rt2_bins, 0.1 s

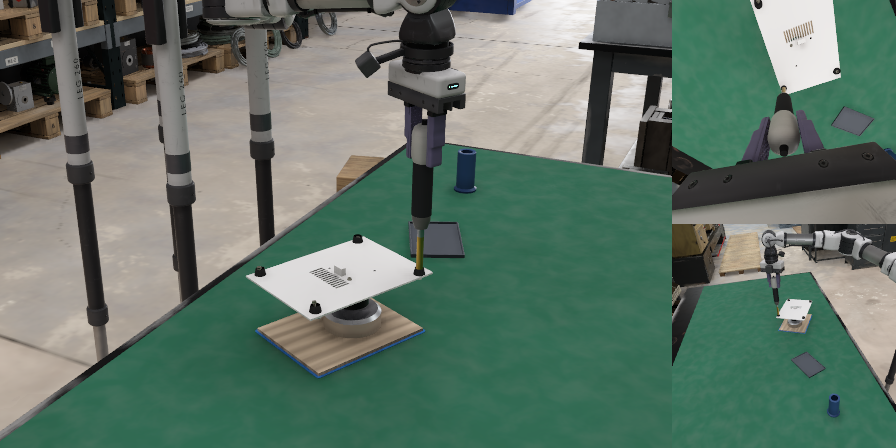R 738 -393 284, 0 1 -100, -87 50 0, 35. Base. Camera 1157 -1437 670, -43 81 -40, 88 47 -1

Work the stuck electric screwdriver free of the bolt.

0 128 129 127 128 128 128 198 128 128 128
